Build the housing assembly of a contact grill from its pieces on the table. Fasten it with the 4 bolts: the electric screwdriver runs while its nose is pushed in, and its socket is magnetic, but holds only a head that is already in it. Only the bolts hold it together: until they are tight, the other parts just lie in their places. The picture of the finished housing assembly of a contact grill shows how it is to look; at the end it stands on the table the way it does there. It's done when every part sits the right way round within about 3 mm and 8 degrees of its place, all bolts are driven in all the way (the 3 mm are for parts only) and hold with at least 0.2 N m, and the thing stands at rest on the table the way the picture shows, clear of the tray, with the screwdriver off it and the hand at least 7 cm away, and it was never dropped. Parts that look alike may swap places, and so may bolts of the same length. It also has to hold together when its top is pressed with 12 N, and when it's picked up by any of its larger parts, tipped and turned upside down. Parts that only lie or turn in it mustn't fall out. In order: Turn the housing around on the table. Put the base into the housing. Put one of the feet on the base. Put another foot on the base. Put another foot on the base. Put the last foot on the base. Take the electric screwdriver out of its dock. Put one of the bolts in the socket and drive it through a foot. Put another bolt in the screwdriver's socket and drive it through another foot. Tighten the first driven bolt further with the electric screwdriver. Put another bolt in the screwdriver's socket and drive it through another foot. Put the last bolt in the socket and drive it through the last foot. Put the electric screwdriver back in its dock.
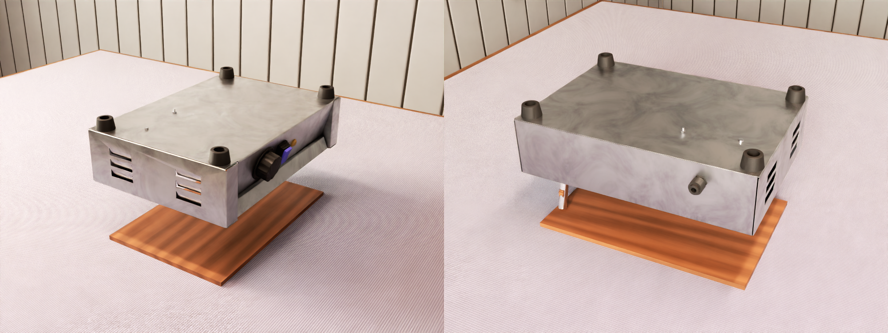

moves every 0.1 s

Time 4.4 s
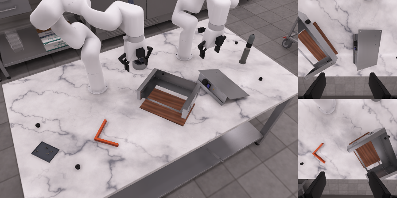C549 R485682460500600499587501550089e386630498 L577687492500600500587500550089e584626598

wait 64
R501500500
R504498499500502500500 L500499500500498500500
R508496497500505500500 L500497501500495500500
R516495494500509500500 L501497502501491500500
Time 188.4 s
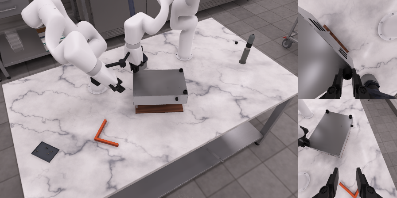C549 R467689434553582519534500406040e377635513 L479717496500600500421500561021e553625567

L501504500
L500502501
L500502501
L500502500
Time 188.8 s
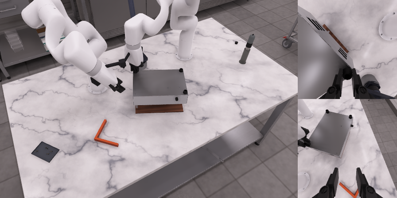C549 R467689434553582519534500406040e377635513 L479718496500600500421500561021e553625567

L500502500
L500501500
L501502501
L501502500
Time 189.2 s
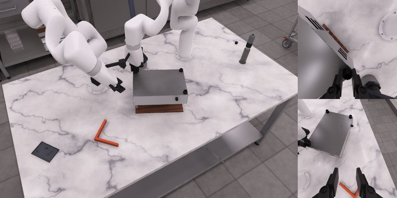C549 R467688434553582519534500406040e377635513 L479719496500600500421500561021e553625567

hold
L500502500
L500500500
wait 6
L500500500500500500515
hold
hold
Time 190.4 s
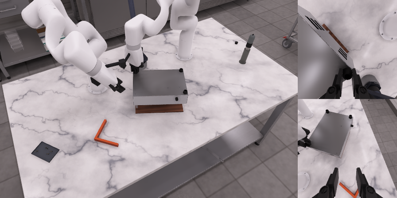C549 R467689434553582519534500406040e377635513 L479719496500600500421500561022e553625567

hold
hold
hold
L500499500
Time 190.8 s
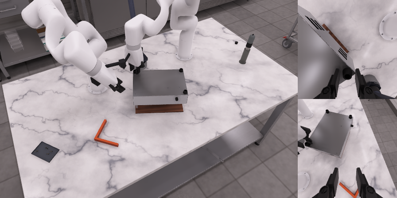C549 R467689434553582519534500406040e377635513 L479719496500600500421500561036e553625567

L500497500
L500493499
L500487499
L500483500
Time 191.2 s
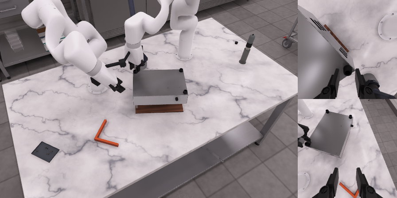C549 R467689434553582519534500406040e377635513 L480715496500600500420500561036e553625568

L500481500
L499483500
L499487499
L499492500
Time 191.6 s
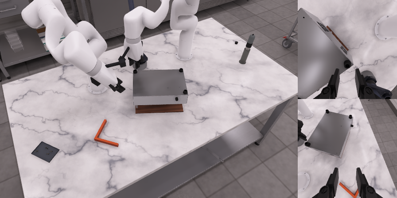C549 R467689434553582519534500406040e377635513 L479708496500600500421500561036e553624570

L500496500
hold
hold
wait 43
L502499501
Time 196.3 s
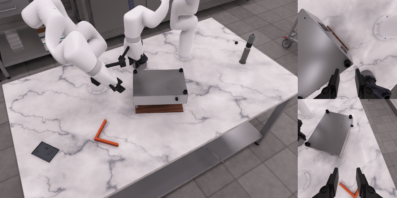C549 R467689434553582519534500406040e377635513 L479708496500600500421500561036e553624570

L506496503500499500500
L514492507500497500500
L523490511500496500500
L532489514500495500506
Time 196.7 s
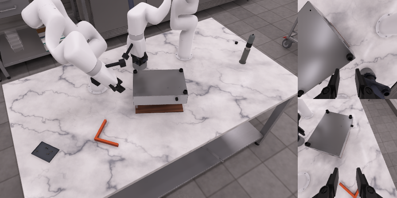C549 R467689434553582519534500406040e377635513 L485705499500600500418500558036e553623579

L539490516501494500500
L544491518501494500500
L546493519501494500500
L546495519500495500500
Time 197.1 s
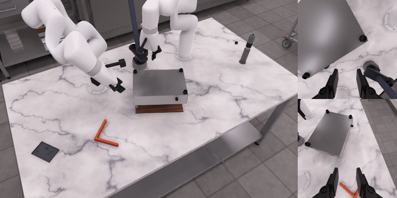C549 R467689434553582519534500406040e377635513 L503701507500600501414500551042e553624600

L550497517500495500500
L551500516501495499500
L550502517501494499500
L549503519501495499500
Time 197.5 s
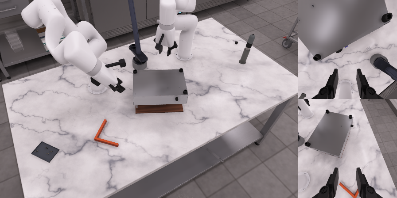C549 R467689434553582519534500406040e377635513 L524701515500600500410500544042e554629617

L547504519501495500500
L548505520500495500500
L547507522500495499500
L547508523501495499500
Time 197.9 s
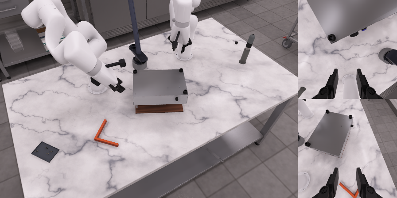C549 R467689434553582519534500406040e377635513 L544703524499600500407499537042e554637630

L545508524501495499500
L544508524501495499500
L543509525500495499500
L543509527500495499500
